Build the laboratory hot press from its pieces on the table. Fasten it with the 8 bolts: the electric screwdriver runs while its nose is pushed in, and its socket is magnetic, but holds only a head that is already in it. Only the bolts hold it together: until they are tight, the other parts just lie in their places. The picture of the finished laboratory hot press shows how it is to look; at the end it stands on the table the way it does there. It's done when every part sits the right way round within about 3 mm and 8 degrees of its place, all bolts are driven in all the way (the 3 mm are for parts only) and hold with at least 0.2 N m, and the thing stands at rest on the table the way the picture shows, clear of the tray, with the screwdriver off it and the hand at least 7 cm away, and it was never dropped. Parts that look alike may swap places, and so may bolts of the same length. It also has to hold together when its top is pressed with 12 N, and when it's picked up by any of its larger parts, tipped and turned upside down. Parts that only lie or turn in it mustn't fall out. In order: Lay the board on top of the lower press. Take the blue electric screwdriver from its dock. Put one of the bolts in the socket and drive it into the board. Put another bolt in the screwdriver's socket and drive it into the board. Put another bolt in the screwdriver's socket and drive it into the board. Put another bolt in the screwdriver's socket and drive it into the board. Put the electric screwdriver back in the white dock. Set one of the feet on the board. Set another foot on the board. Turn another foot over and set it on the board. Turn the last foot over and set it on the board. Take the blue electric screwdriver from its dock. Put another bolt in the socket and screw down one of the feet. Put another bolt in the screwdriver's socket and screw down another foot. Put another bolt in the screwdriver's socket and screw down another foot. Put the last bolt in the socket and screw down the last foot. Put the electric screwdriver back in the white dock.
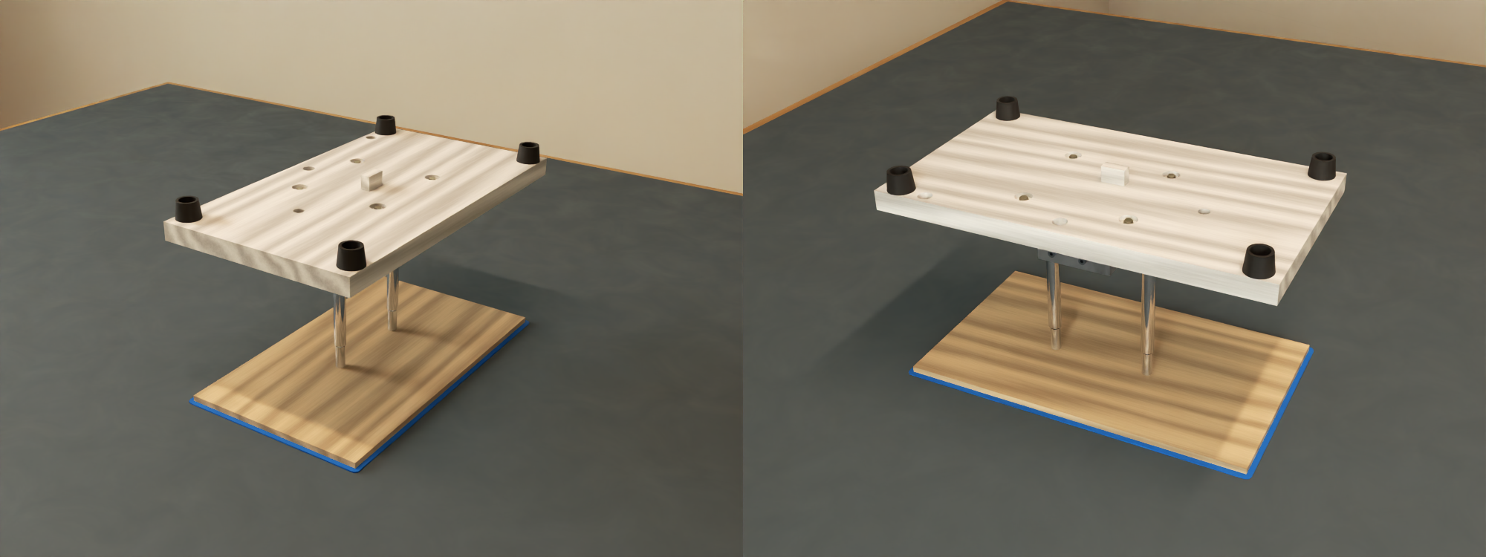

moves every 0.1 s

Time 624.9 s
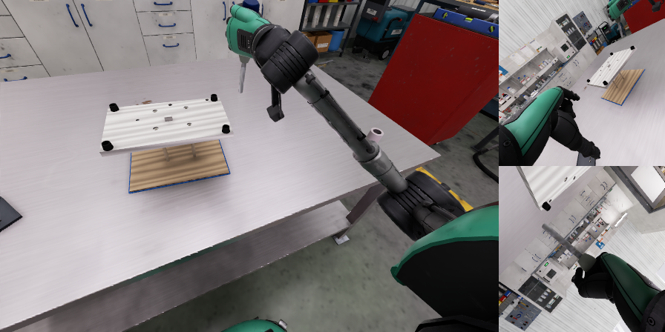C548 R505537381530499595405511530000t535563603i520537568m506536568r491532565l478530563e578577302 L401561288507594534482535408072t515513623i515394624m506456574r490460566l479461560e389554171 E476539

R454496506490493496500i500509488
R458497505492493497500
R465497503494494499500r500509486l499511485
R473497501496496500500
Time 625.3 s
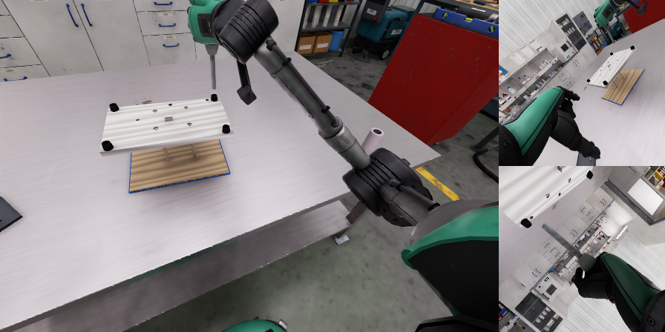C548 R487536383522508597404518521000t535563603i520537568m506536568r491532565l478530563e563573309 L401561288507594534482535408072t515513623i515394624m506456574r490460566l479461560e389554171 E476539

R483498500497497500500
hold
hold
hold
